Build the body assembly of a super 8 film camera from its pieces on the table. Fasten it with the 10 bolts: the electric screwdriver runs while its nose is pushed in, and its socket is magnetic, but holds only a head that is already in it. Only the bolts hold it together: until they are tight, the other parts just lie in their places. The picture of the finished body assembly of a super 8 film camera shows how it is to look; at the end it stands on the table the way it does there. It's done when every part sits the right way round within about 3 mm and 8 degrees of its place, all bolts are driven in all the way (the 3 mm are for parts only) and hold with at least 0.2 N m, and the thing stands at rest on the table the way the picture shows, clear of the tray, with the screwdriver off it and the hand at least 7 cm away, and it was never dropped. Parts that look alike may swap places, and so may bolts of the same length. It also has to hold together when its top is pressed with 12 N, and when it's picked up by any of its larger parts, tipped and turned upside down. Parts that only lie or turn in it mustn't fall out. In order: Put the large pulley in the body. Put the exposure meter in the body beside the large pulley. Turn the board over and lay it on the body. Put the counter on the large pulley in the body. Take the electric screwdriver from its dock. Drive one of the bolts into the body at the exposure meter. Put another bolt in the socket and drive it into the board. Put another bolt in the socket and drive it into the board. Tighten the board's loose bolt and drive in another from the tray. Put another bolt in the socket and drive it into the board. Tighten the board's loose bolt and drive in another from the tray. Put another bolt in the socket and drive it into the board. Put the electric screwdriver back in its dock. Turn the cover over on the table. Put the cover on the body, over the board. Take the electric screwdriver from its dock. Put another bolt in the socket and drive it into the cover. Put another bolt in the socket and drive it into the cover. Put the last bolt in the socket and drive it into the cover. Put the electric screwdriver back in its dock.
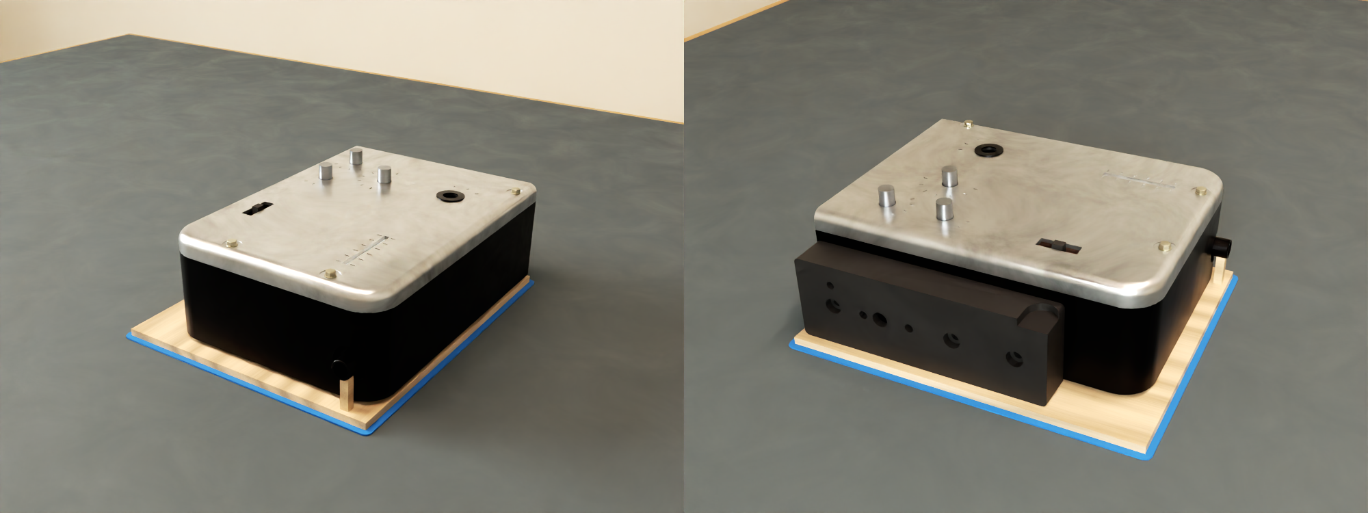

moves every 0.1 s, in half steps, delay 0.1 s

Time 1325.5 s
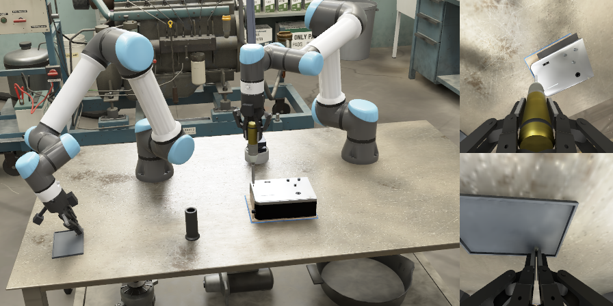C525 R371755649539591511472500596002 L515694692500600499593499463037

L501498498
L498498499
hold
L497498500
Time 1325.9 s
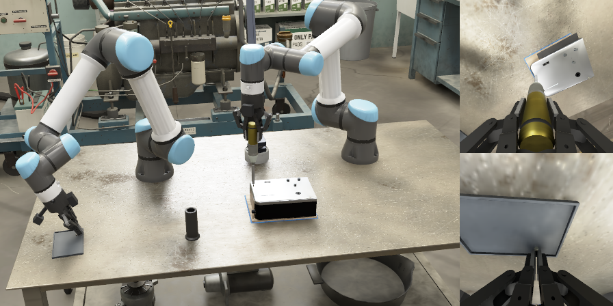C525 R371755649539592511472500596002 L515694692500600499593499463037

L499498502
L502498501
L503498500
hold
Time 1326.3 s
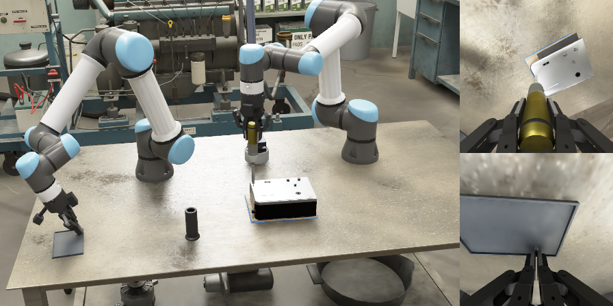C525 R371755649539592511472500596002 L515694692501600499593499463037

L501500498
hold
hold
hold
